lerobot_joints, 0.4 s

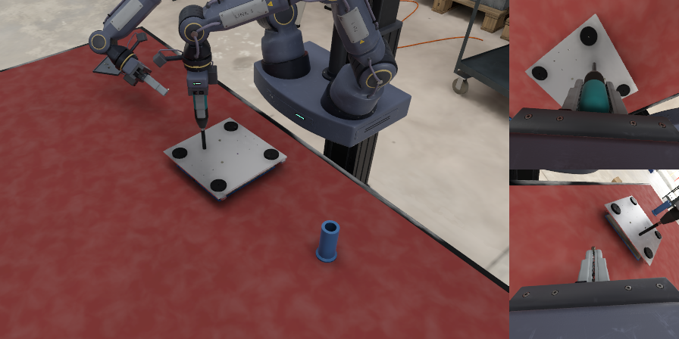R joints 13 54 -13 68 30 98 -6, 483 -219 83, -38 77 -51, 50 64 59, 2. L joints -27 41 -2 77 -18 72 -3, 510 39 174, 0 0 -100, -58 -81 0, 35. Torso joints 429. Base. Camera 1029 912 872, -46 -58 -67, -79 62 0
{"right_j1.pos": 13.1, "right_j2.pos": 53.7, "right_j3.pos": -13.1, "right_j4.pos": 67.6, "right_j5.pos": 30.5, "right_j6.pos": 97.7, "right_j7.pos": -5.6, "right_grip.pos": 1, "left_j1.pos": -26.6, "left_j2.pos": 40.5, "left_j3.pos": -1.8, "left_j4.pos": 77.3, "left_j5.pos": -18.0, "left_j6.pos": 71.8, "left_j7.pos": -3.4, "left_grip.pos": 32, "t1.pos": 429.4, "forward.pos": 0.0, "left.pos": 0.0, "turn_left.pos": 0.0}

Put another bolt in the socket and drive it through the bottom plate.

{"right_j1.pos": 10.7, "right_j2.pos": 57.5, "right_j3.pos": -12.7, "right_j4.pos": 67.5, "right_j5.pos": 37.5, "right_j6.pos": 99.9, "right_j7.pos": 11.1, "right_grip.pos": 0, "left_j1.pos": -26.5, "left_j2.pos": 40.7, "left_j3.pos": -1.9, "left_j4.pos": 77.7, "left_j5.pos": -18.1, "left_j6.pos": 71.1, "left_j7.pos": -3.4, "left_grip.pos": 1, "t1.pos": 429.2, "forward.pos": 0.0, "left.pos": -0.1, "turn_left.pos": 0.0}
